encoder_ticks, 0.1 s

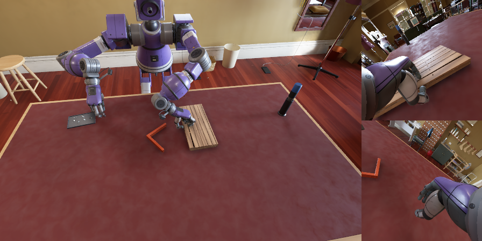R joints 78 67 -37 123 56 -81 45, 512 -279 141, 0 0 -100, 100 0 0, 27, tips 15 26 125, 24 68 126, 7 68 126, -10 40 66. L joints 124 11 -120 79 75 -103 162, 561 139 18, 12 16 -98, 2 -99 -16, 14, tips 18 -27 106, 17 -68 108, 6 -43 74, -10 -40 66. Torso joints 331. Base. Camera 1219 6 789, -68 11 -73, 14 99 2
2935,2812,1633,3442,2682,1122,2555,27,15,26,125,24,68,126,7,68,126,-10,40,66,3456,2169,686,2941,2903,880,3895,14,18,-27,106,17,-68,108,6,-43,74,-10,-40,66,331,0,0,2048

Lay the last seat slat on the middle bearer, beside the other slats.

2935,2812,1633,3442,2682,1121,2555,26,15,26,125,24,67,126,7,68,126,-10,41,65,3458,2175,686,2946,2901,881,3894,14,17,-27,106,17,-68,108,6,-43,74,-10,-40,66,331,0,0,2048
